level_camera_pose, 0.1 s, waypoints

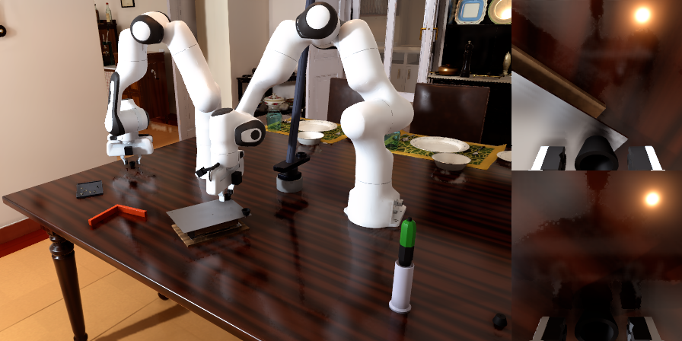R -579 612 1814, 0 100 0, 99 0 11, 41. L -112 561 1299, 0 100 0, 40 0 92, 42. Camera 632, -1 35 94, 100 2 0
R355653704500600500599500511041 L472640575500600500540500592042

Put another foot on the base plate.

R355653704500600500599500511039
